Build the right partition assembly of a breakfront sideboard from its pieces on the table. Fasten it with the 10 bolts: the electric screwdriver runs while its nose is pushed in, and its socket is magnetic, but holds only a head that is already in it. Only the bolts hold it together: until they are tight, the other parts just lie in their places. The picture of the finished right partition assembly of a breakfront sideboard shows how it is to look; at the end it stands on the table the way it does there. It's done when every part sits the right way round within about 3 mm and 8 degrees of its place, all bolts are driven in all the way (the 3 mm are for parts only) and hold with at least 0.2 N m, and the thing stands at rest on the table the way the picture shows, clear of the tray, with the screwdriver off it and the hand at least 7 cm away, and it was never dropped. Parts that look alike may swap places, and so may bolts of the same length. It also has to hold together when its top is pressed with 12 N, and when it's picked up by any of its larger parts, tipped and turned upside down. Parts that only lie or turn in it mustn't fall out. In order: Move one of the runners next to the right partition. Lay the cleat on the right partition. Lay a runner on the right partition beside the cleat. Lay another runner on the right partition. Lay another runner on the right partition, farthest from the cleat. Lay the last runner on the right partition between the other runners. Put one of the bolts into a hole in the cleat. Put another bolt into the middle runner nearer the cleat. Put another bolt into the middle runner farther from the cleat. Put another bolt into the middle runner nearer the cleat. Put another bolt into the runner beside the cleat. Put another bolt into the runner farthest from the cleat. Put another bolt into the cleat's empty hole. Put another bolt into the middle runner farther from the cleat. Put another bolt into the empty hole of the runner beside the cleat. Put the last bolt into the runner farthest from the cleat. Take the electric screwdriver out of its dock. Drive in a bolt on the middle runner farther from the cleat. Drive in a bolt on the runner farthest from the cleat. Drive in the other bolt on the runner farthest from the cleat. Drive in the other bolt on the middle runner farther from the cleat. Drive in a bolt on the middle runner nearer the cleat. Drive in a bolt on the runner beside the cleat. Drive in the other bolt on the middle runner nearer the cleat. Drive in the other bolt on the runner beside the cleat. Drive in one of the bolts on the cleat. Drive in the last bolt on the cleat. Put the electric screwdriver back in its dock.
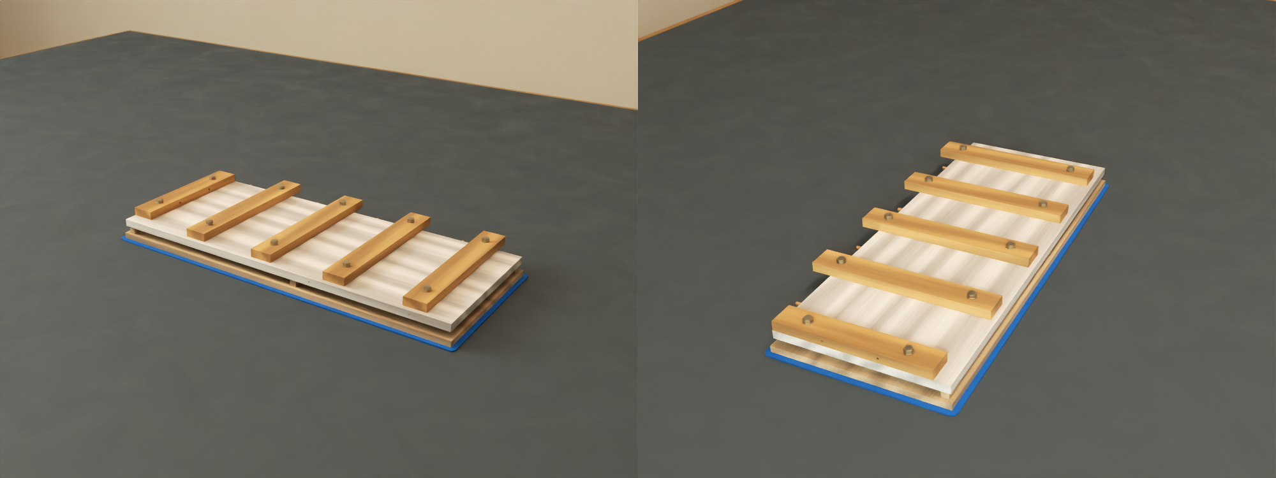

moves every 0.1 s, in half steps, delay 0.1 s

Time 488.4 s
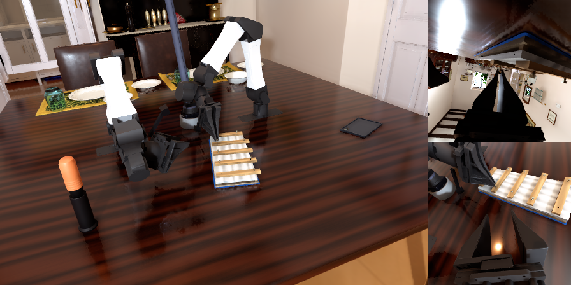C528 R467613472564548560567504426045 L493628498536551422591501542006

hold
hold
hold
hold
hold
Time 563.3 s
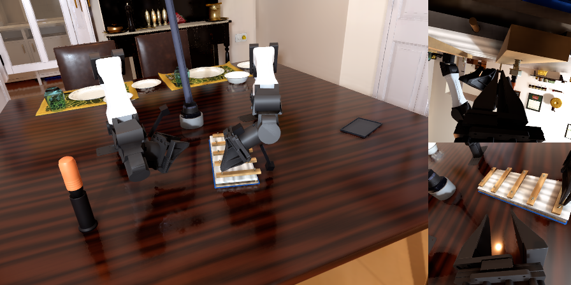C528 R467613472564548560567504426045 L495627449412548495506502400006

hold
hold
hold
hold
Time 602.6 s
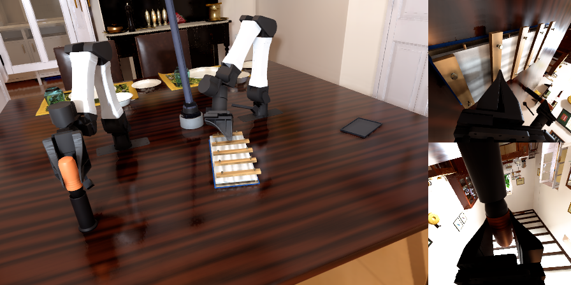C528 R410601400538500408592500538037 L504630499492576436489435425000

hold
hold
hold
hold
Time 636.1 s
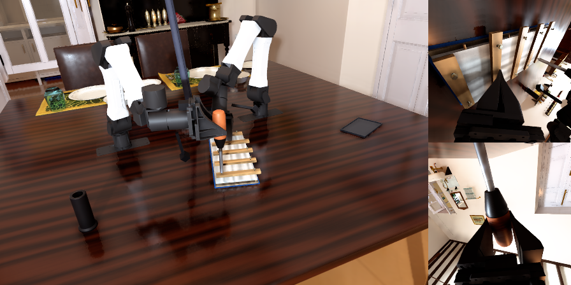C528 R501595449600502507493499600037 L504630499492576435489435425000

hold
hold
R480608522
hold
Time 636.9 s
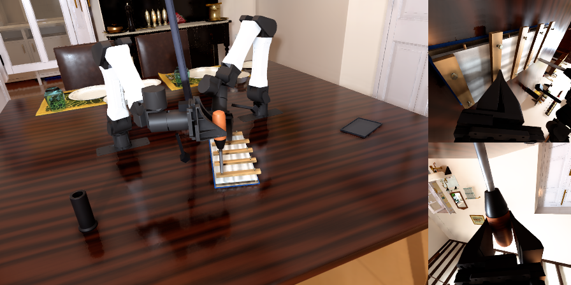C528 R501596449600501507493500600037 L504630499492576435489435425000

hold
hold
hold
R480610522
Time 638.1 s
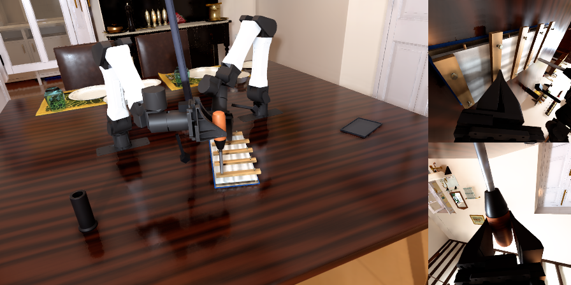C528 R501596449600501507493500600037 L504630499492576435489435425000

hold
hold
R482610524
hold
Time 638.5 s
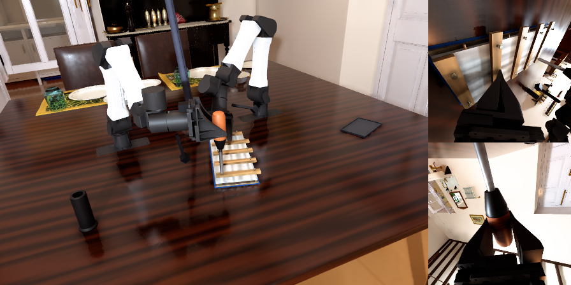C528 R501596449600501507493500600037 L504630499492576435489435425000

R480610522
hold
hold
hold
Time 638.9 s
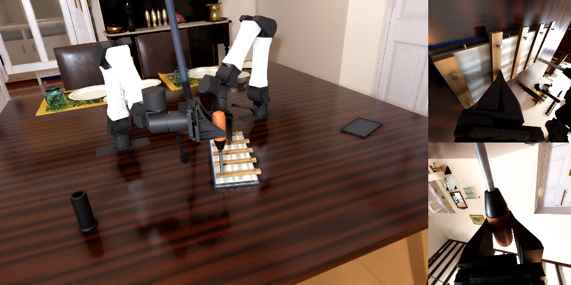C528 R501596449600501507493500600037 L504630499492576435489435425000

hold
R482612524
hold
hold
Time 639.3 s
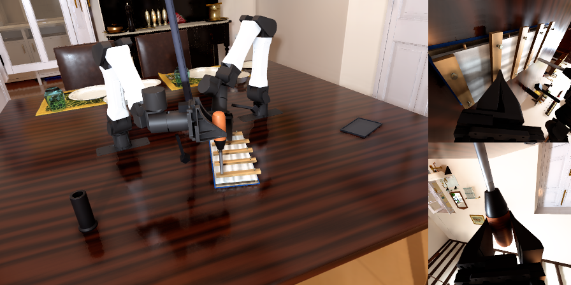C528 R501597449600501507493500600037 L504630499492576435489435425000

hold
hold
hold
hold
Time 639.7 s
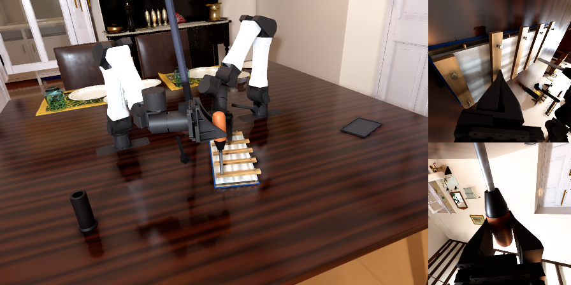C528 R501597449600501507493500600037 L504630499492576435489435425000

hold
hold
R480612522
hold
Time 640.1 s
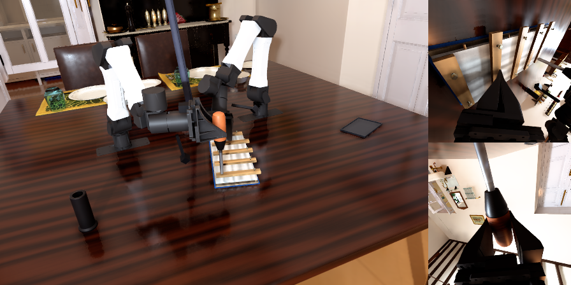C528 R501597449600501507493500600037 L504630499492576435489435425000

hold
hold
hold
hold
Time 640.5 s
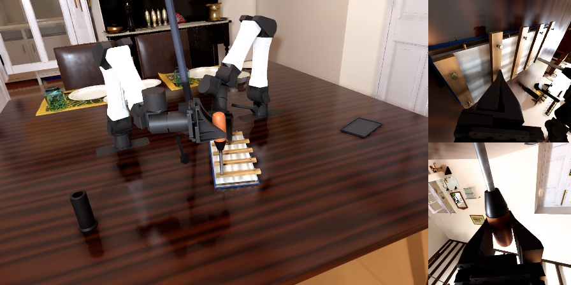C528 R501597449600501507493500600037 L504630499492576435489435425000

hold
hold
hold
hold
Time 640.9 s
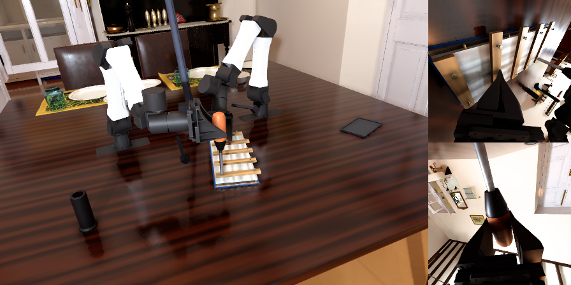C528 R501597449600501507493500600037 L504630499492576435489435425000

hold
hold
hold
hold
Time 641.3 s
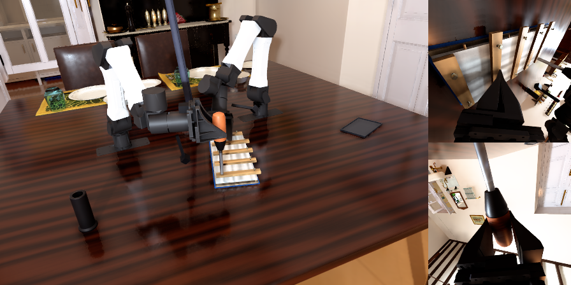C528 R501597449600501507493500600037 L504630499492576435489435425000

hold
hold
hold
hold
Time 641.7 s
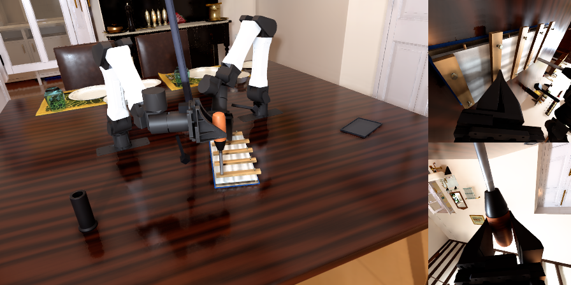C528 R501597449600501507493500600037 L504630499492576435489435425000

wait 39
R482604524536500529500
R488572516525500520500
R493532505513500509500
R499492499501500499500
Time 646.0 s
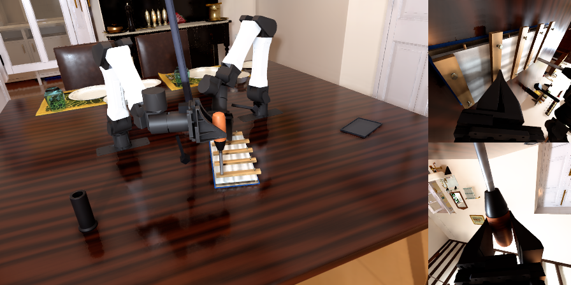C528 R501596449600500507493500600037 L504630499492576435489435425000

R503454497488500489500
R505426494478500483500
R505398494472500478500
R505384494467500474500
R505372494466500472500
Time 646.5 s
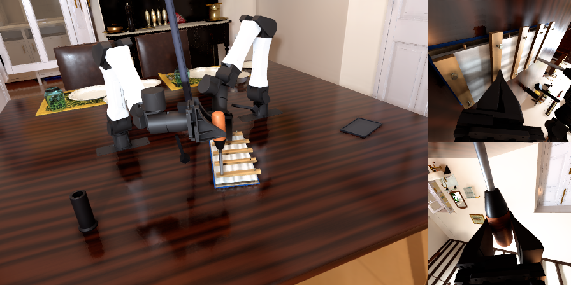C528 R501595449600499507493500600037 L504630499492576435489435425000

R502364494
R503360497466500472500
R513390498475500478500
R527430497485500487500
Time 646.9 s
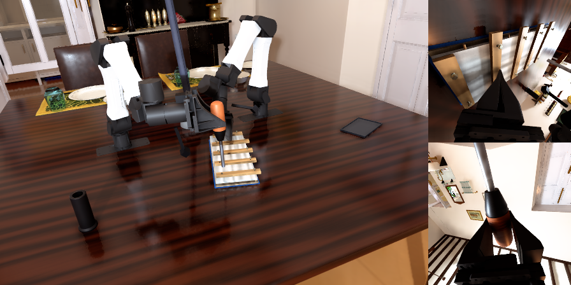C528 R502585448600494507493507600037 L504630499492576435489435425000

R541450496491498492500
R559456496491494492500
R574462498490492491500
R581466499490492491500
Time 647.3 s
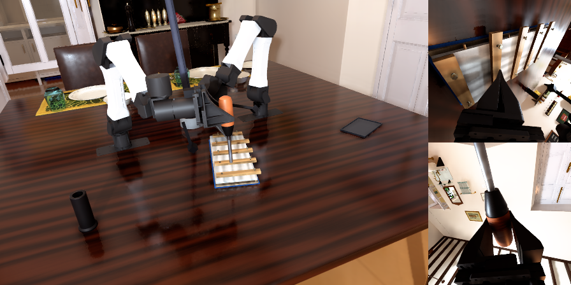C528 R510585449599496511489504599037 L504630499492576435489435425000

R580466504490494491500
R573462505488494489500
R560460505486496485500
R548460500483498483500
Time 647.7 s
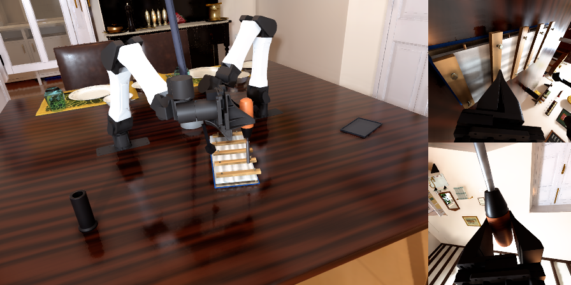C528 R523588451599498516484502599037 L504630499492576435489435425000

R530470500485498484500
R515476498486500485500
R508468497486500485500
hold
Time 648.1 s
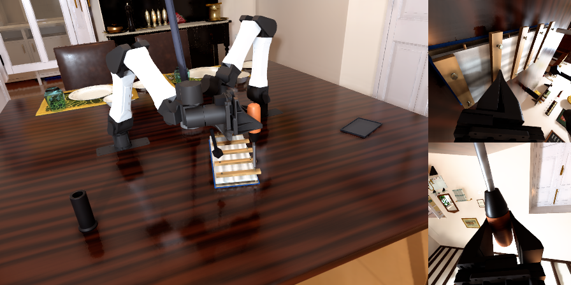C528 R526592451599499517483501599037 L504630499492576435489435425000

R507456498
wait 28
R505456497486500485500
R507456495
R507458495
R507458495
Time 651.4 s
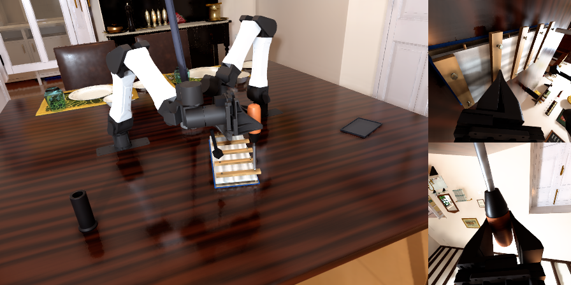C528 R525592451599499516484501599037 L504630499492576435489435425000

R508458497486500485500
R508462497488500487500
R504486498494500495500
R500510500501500501500
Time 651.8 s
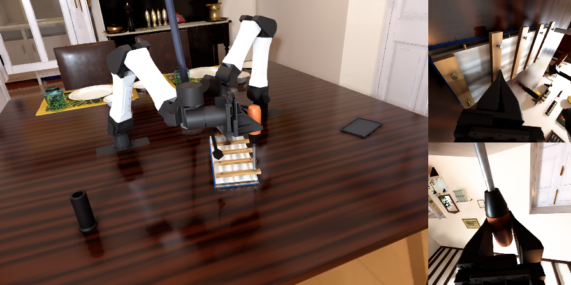C528 R526593451599500517483500599037 L504630499492576435489435425000

R499512501503500503500
hold
hold
hold
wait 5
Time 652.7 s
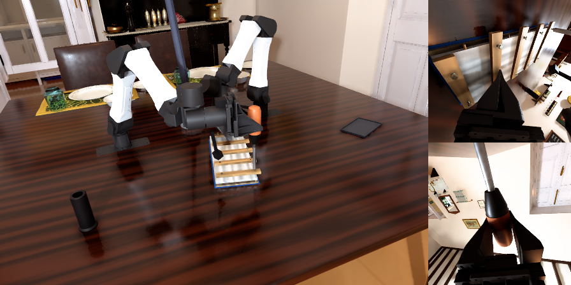C528 R526593451599500517483499599037 L504630499492576435489435425000

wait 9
R500498503499498499500
R502474504493496493500
R502466507491496489500
R502464504492496491500
R503464505
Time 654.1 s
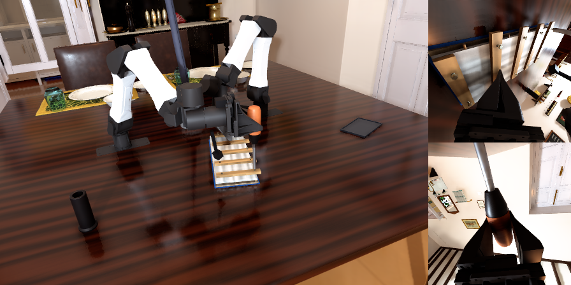C528 R525593451598499517483500598037 L504630499492576435489435425000

hold
R502480504496496496500
R500504503501498501500
R502514504504498504500
R502514504
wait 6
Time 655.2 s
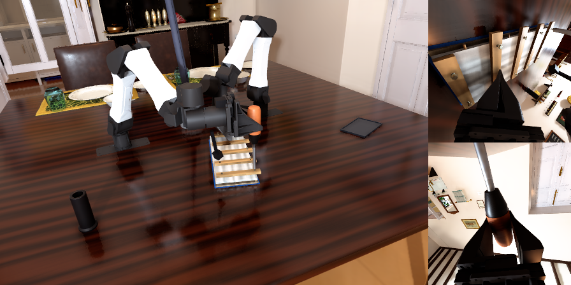C528 R526593451598499518482500598037 L504630499492576435489435425000

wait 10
R500512503
R504492501499500499500
R507468501492500491500
R507462498491502489500
hold
hold
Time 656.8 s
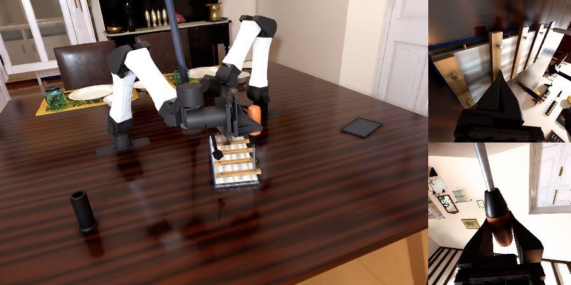C528 R526593451599499517483500599037 L504630499492576435489435425000

hold
R503482500496500496500
R500506500501500501500
R501512501503500503500
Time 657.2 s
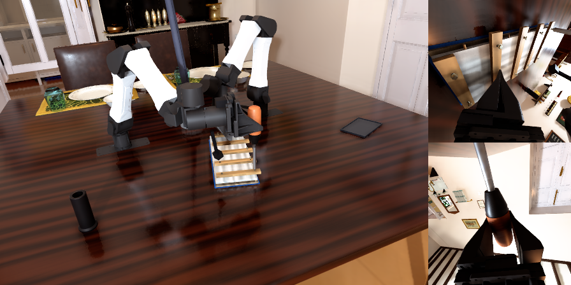C528 R526593451599500517483500599037 L504630499492576435489435425000

hold
R500512500
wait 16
R499524501505500507500
R496546504511500512500
R492568509515500519500
R488590511521500524500
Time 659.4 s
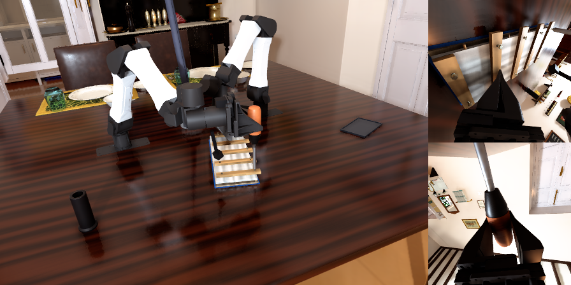C528 R526594451599500517483500599037 L504630499492576435489435425000

R481610515527498529500
R479632521532498533500
R476640524534498538500
R476638524
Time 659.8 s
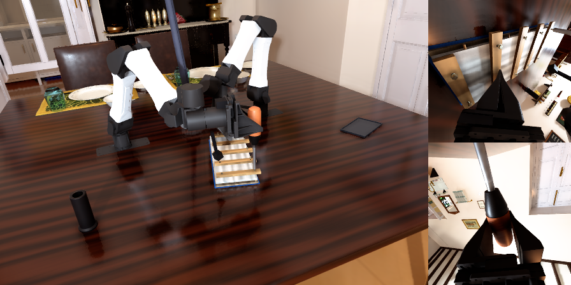C528 R525595451599500517483500599037 L504630499492576435489435425000

R477638523
hold
hold
hold
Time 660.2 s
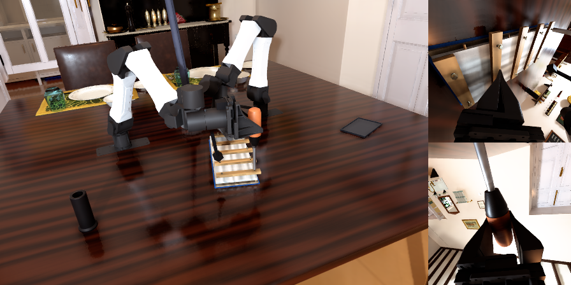C528 R526596451599501517483499599037 L504630499492576435489435425000

hold
hold
hold
hold
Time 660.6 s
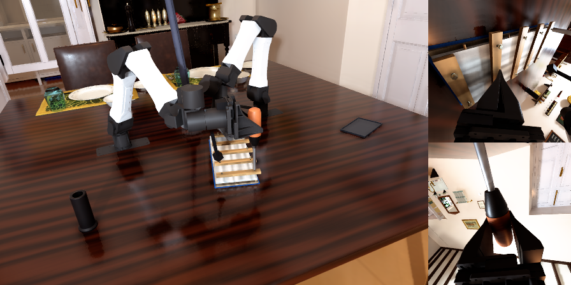C528 R526596451599501517483499599037 L504630499492576435489435425000

R477636523
hold
hold
hold
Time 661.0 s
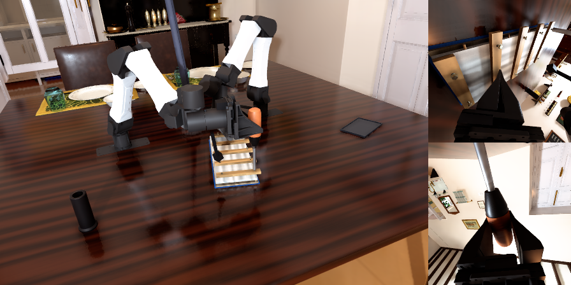C528 R526596451599501517483499599037 L504630499492576435489435425000

hold
hold
R476636521
hold
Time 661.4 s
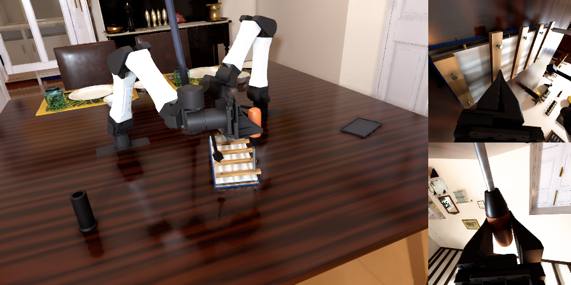C528 R526596451599501517483499599037 L504630499492576435489435425000

hold
hold
hold
hold
